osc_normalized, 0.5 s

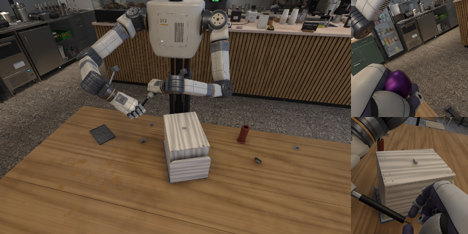R 516 -75 236, -42 12 -90, 27 96 0, 3, tips 18 34 106, 18 60 108, 7 44 73, -10 41 63, -22 40 57. L 328 -44 233, -43 -23 -87, 25 90 -36, 0, tips 36 -63 103, 19 -34 73, 5 -34 71, -9 -32 64, -21 -31 62. Base. Camera 1101 232 712, -77 -17 -62, -22 98 0

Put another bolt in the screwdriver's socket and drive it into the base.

[0.084, -0.024, 0.020, 0.006, -0.007, -0.001, 0.93, 0.000, 0.000, 0.000, 0.000, 0.000, 0.000, 0.000, -0.002, 0.007, 0.000, -0.002, 0.013, 0.002, -0.001, 0.016, -0.095, 0.024, 0.031, 0.002, 0.018, 0.007, 1.00, 0.000, 0.000, 0.000, 0.000, 0.000, 0.000, 0.000, 0.000, 0.000, 0.000, 0.000, 0.000, -0.001, -0.007, -0.002, 0.000, 0.000, 0.000]
